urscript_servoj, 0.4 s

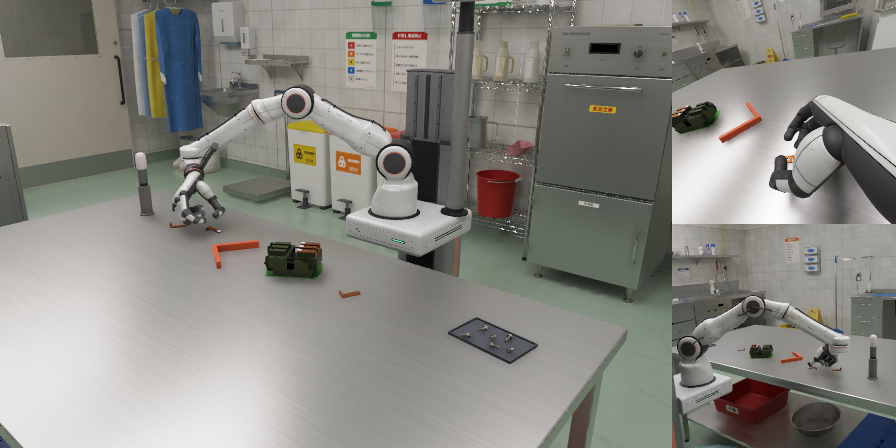R joints 58 54 68 -94 -105 147, 527 -358 35, -8 73 -68, 99 12 1, 18, tips 24 39 154, 24 94 156, 9 62 105, -14 57 94, -31 56 84. Torso joints 375. Base. Camera 1531 1021 598, -71 -62 -33, -65 76 -1
servoj([1.0143, 0.9386, 1.1922, -1.6389, -1.8365, 2.5636])
rq_move(221)
set_thumb([0.024, 0.039, 0.154])
set_index([0.024, 0.094, 0.156])
set_middle([0.009, 0.062, 0.105])
set_ring([-0.014, 0.057, 0.094])
set_little([-0.031, 0.056, 0.084])
set_torso([0.375])
set_base([0.000, 0.000, 0.0000])

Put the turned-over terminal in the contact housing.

servoj([1.0110, 0.9128, 1.2064, -1.6529, -1.8222, 2.5570])
rq_move(222)
set_thumb([0.024, 0.039, 0.155])
set_little([-0.030, 0.056, 0.084])
set_base([0.000, 0.000, 0.0005])
